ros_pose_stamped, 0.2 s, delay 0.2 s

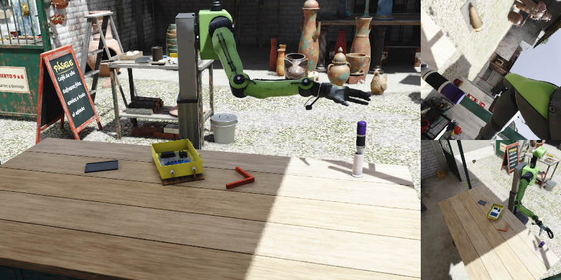R 609 -614 1071, 50 -86 -9, 86 51 -9, 96, tips 15 -13 123, 21 102 125, 4 106 125, -12 107 122. Base. Camera 37 -2309 1590, -2 93 -37, 100 0 -3
pose: {position: {x: 0.6093, y: -0.6136, z: 1.0708}, orientation: {x: 0.340, y: 0.656, z: -0.361, w: 0.569}}
gripper: {position: 0.0960}
thumb: {thumb_x: 0.0153, thumb_y: -0.0126, thumb_z: 0.1229}
index: {index_x: 0.0211, index_y: 0.1020, index_z: 0.1254}
middle: {middle_x: 0.0037, middle_y: 0.1065, middle_z: 0.1254}
ring: {ring_x: -0.0123, ring_y: 0.1070, ring_z: 0.1218}
base: {forward: 0.0000, left: 0.0000, turn_left: 0.000}

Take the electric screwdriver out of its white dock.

pose: {position: {x: 0.6089, y: -0.6137, z: 1.0372}, orientation: {x: 0.342, y: 0.654, z: -0.362, w: 0.569}}
thumb: {thumb_x: 0.0152, thumb_y: -0.0120, thumb_z: 0.1234}
index: {index_x: 0.0210, index_y: 0.1057, index_z: 0.1241}
middle: {middle_x: 0.0037, middle_y: 0.1066, middle_z: 0.1254}
ring: {ring_x: -0.0121, ring_y: 0.1069, ring_z: 0.1215}
base: {forward: 0.0000, left: 0.0000, turn_left: 0.001}
